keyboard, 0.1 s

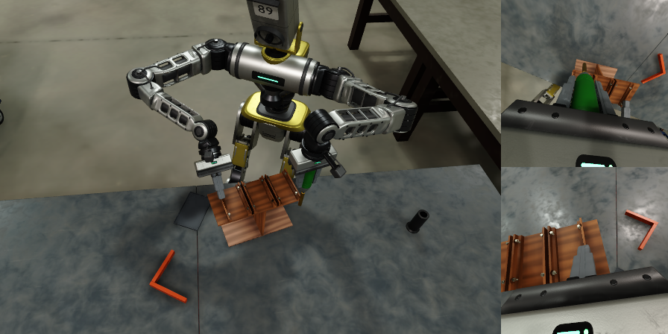R -67 900 600, 25 70 -67, -94 0 -35, 0. L 175 751 552, 0 100 0, -93 0 -36, 33. Base. Camera 1880, 2 78 62, 100 -3 0

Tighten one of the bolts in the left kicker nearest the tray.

L> a23 s2 x33
